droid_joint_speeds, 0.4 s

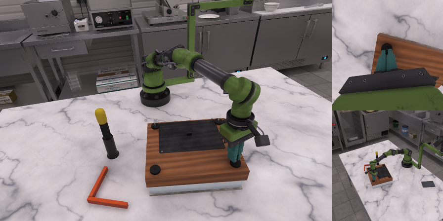R joints -9 62 17 33 -46 100 152, 591 141 125, 5 1 -100, 26 -97 0, 5. Camera 941 -127 592, -80 16 -58, 23 97 -5

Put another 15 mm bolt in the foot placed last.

[-0.01, -0.02, -0.02, -0.05, -0.02, 0.09, -0.05, 0.97]
